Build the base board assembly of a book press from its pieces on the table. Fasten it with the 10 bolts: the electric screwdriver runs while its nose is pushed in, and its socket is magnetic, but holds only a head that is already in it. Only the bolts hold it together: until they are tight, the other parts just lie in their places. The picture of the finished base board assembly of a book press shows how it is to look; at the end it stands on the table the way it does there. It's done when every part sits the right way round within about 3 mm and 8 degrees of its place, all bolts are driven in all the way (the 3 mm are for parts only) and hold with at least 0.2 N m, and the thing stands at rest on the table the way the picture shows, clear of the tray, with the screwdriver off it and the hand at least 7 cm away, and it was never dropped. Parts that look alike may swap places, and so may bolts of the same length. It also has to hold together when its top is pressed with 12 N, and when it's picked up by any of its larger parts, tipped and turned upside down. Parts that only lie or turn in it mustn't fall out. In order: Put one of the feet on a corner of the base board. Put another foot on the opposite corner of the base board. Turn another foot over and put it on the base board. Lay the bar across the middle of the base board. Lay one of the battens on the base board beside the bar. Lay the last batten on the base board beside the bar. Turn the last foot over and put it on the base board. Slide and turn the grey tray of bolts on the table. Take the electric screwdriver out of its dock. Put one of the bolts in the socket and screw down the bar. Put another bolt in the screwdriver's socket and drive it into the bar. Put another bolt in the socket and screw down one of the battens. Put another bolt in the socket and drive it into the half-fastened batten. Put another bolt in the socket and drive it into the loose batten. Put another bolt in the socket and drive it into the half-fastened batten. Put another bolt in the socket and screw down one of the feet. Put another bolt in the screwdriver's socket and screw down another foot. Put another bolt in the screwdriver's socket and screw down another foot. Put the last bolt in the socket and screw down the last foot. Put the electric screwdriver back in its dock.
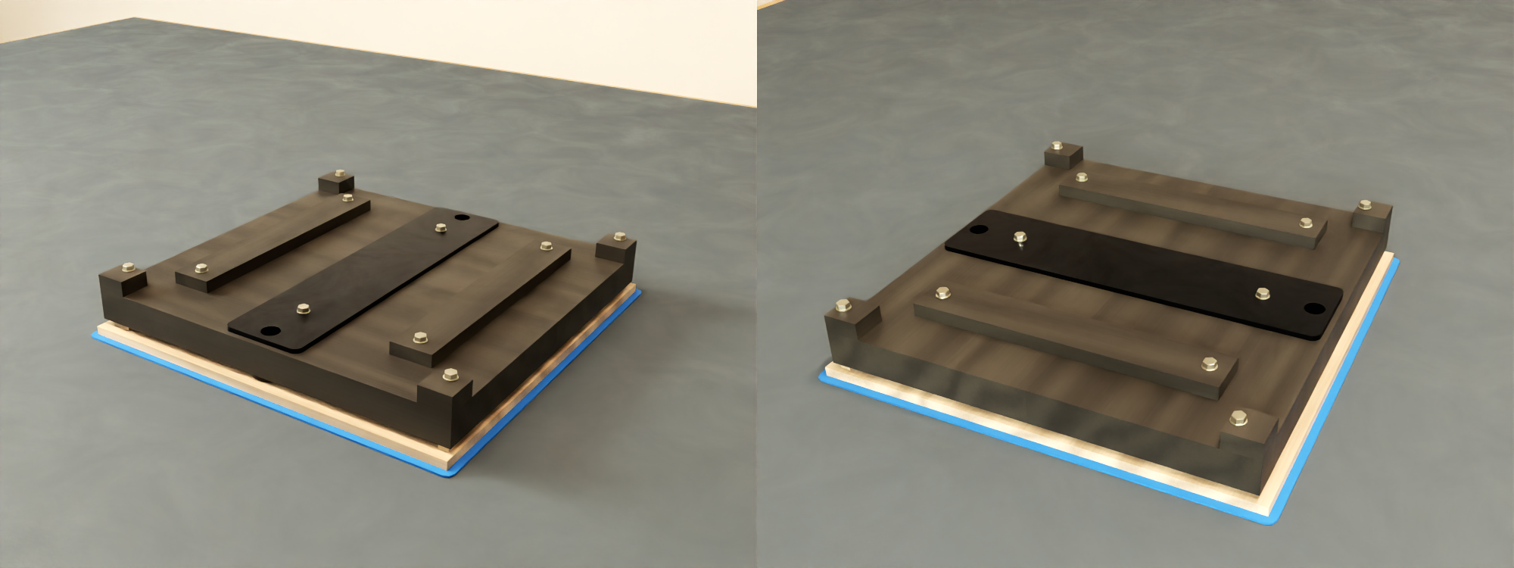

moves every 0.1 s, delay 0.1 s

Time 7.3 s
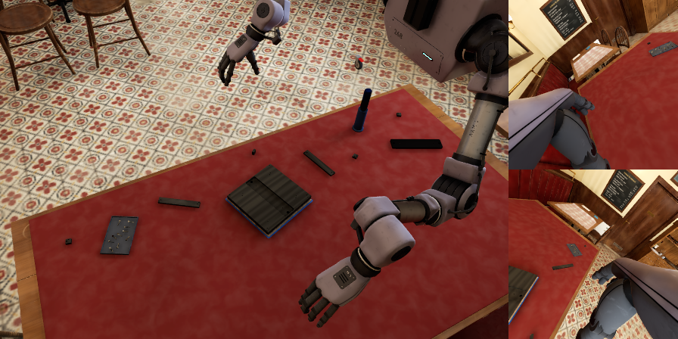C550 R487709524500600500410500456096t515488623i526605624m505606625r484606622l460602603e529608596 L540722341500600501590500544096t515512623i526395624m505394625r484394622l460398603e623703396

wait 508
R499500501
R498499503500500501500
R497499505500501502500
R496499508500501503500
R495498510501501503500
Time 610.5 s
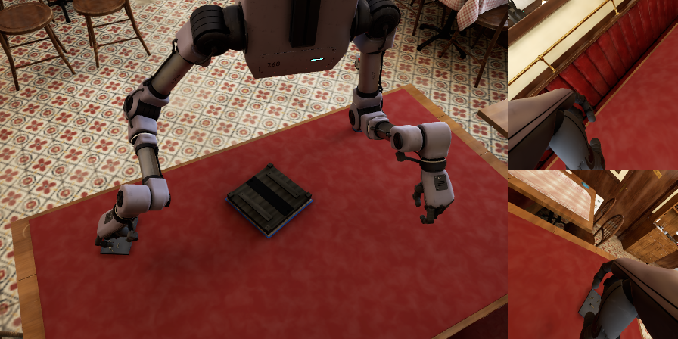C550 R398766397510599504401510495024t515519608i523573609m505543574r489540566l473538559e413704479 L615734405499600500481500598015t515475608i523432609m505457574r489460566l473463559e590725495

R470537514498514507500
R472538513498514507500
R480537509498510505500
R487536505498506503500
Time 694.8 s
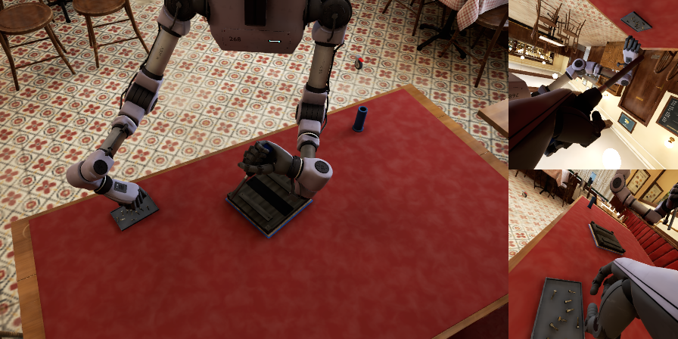C550 R394783445499600500599501513005t516532608i522560609m505543574r489540566l473538560e403720509 L491703425428447455561483423000t535437604i521463568m505463568r489468565l475470562e547733505

R501521497
R501521497
R502515499 Lm500492487
R501509500
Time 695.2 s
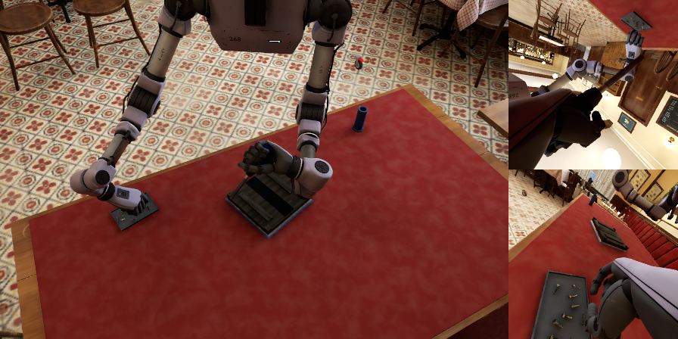C550 R395791444500600500599500513005t516532608i522560609m505543574r489540566l473538560e407720504 L491703424428447455561483423000t535437604i521463568m505463568r489468565l475470562e547733505

hold
hold
R500500500500499500500 Li501493490
R500500500
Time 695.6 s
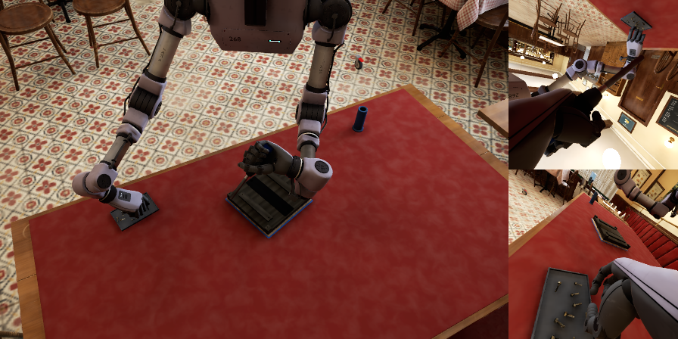C550 R395793444499600500599501513005t516532608i522560609m505543574r489540566l473538560e407720503 L491703425428447455561483423000t535437604i521463568m505463568r489468565l475470562e547733505

hold
hold
hold
hold
hold
hold
hold
hold
hold
hold
Li501493491
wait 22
Li501492491
hold
hold
hold
hold
hold
hold
hold
hold
hold
hold
hold
hold
hold
hold
hold
hold
hold
R500502500
R499507502
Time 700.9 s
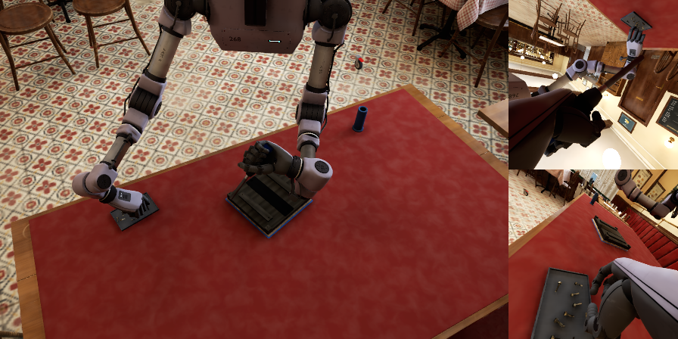C550 R395793444499600500599501514005t516532608i522560609m505543574r489540566l473538560e408720503 L491703425428447455561483423000t535437604i521463568m505463568r489468565l475470562e547733505

R499511504
R499513504500499500500
R499512502
R499510500
